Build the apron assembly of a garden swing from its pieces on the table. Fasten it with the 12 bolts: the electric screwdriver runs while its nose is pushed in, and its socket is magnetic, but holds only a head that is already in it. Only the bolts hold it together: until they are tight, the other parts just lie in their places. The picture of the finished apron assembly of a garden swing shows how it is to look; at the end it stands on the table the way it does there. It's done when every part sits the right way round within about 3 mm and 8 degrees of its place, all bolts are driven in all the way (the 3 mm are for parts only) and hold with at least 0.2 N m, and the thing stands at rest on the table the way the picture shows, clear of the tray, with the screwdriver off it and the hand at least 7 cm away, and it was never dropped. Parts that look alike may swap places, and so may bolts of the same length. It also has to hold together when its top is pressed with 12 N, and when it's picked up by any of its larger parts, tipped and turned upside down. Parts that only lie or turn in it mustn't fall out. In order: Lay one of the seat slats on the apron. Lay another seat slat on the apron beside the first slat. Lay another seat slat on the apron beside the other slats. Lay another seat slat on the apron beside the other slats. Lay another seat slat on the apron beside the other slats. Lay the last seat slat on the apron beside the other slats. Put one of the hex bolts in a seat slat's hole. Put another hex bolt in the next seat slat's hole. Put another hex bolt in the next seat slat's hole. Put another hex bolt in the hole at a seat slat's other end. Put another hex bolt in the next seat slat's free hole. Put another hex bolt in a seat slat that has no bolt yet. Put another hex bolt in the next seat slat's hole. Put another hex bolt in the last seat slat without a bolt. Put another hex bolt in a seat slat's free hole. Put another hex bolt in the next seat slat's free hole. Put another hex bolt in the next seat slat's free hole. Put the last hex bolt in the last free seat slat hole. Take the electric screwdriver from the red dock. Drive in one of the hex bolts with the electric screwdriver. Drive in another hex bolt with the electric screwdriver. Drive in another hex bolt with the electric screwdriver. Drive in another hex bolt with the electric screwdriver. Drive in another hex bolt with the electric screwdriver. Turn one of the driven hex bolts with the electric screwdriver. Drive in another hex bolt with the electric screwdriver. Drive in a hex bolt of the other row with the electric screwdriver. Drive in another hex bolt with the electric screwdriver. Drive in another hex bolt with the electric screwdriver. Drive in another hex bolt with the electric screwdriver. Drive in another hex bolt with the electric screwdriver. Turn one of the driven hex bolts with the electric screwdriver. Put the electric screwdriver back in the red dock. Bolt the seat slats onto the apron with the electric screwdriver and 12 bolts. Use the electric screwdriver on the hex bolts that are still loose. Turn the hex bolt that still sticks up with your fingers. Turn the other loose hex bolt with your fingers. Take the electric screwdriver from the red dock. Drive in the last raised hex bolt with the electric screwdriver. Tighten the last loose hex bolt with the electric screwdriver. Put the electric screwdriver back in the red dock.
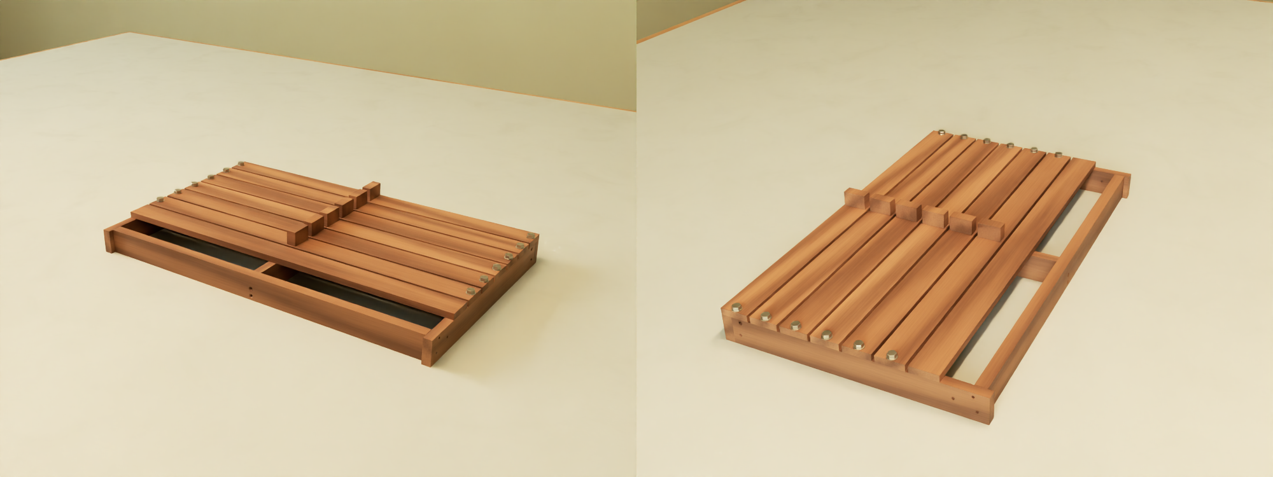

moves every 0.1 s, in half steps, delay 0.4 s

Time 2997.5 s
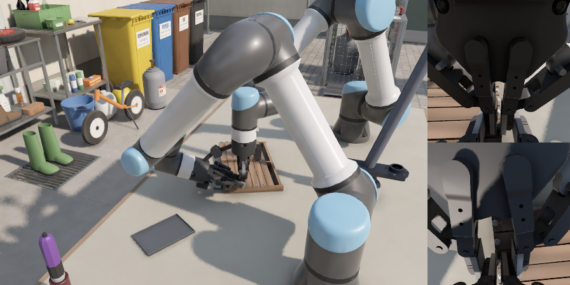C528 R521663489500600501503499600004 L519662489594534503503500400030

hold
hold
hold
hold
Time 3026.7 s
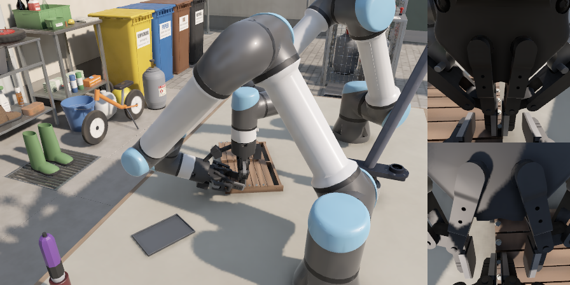C528 R521663489500600501496499600004 L519662489594534503504500400054

hold
hold
hold
hold
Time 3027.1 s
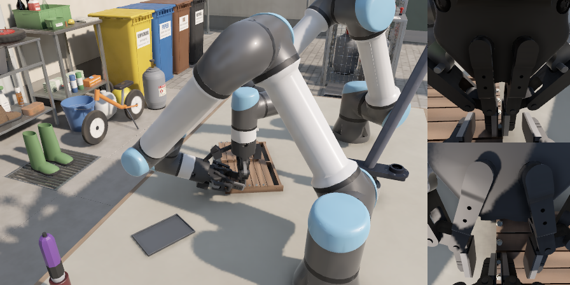C528 R521663489500600501492499600004 L519662489594534503504500400054

hold
hold
hold
hold
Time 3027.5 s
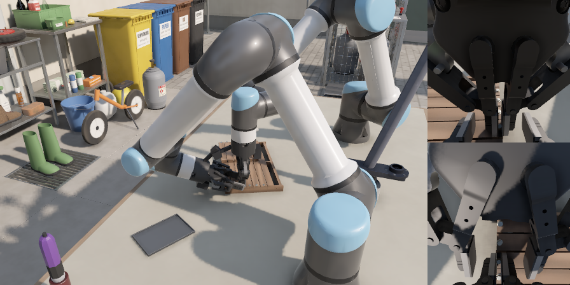C528 R521663489500600501491499600004 L519662489594534503504500400054

hold
hold
hold
hold
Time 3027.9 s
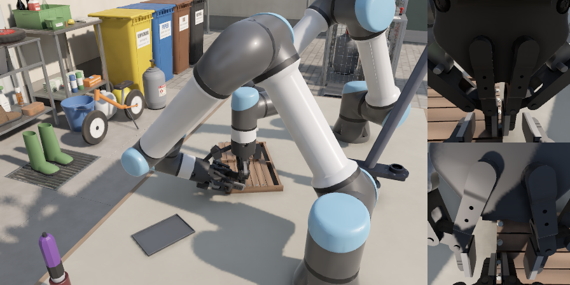C528 R521663489500600501491499600004 L519662489594534503504500400054

hold
hold
hold
hold
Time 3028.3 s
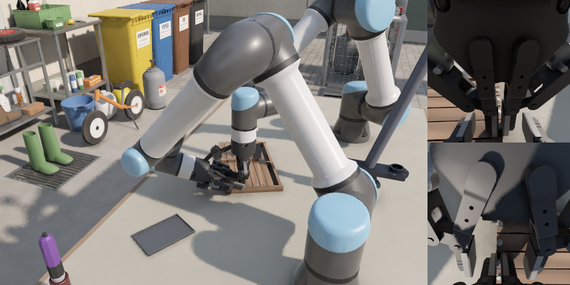C528 R521663489500600501491499600004 L519662489594534503504500400054

hold
hold
hold
hold
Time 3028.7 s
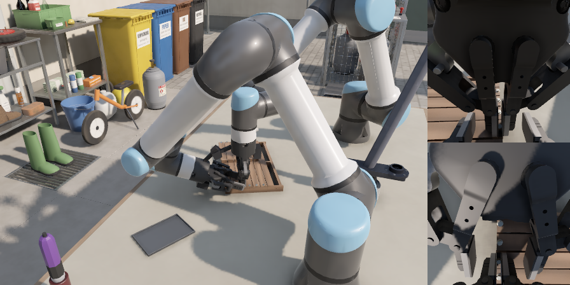C528 R521663489500600501491499600004 L519662489594534503504500400054

hold
hold
hold
hold
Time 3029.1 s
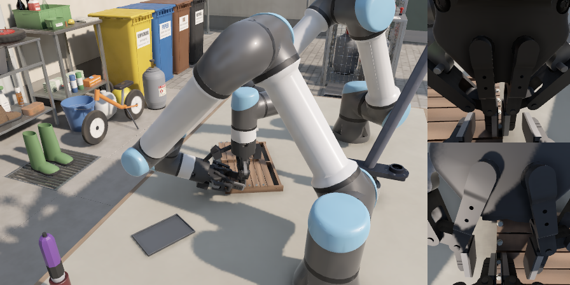C528 R521663489500600501491499600004 L519662489594534503504500400054

hold
hold
hold
hold
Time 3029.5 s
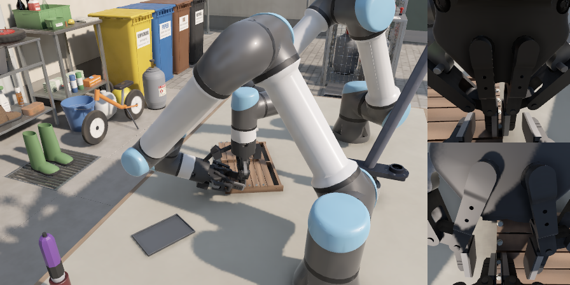C528 R521663489500600501491499600004 L519662489594534503504500400054

hold
hold
hold
hold
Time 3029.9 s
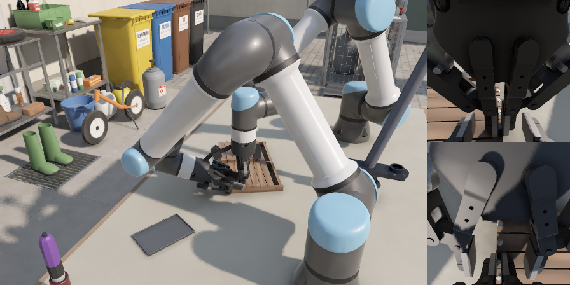C528 R521663489500600501491499600004 L519662489594534503504500400054

hold
hold
hold
hold
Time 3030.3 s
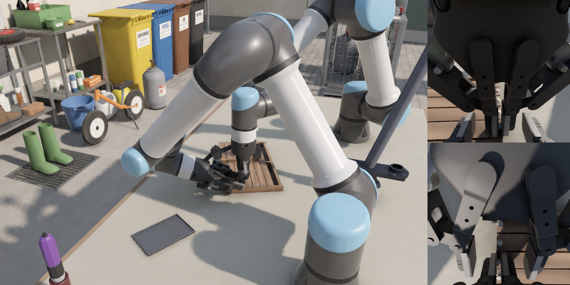C528 R521663489500600501491499600004 L519662489594534503504500400054

hold
hold
hold
hold
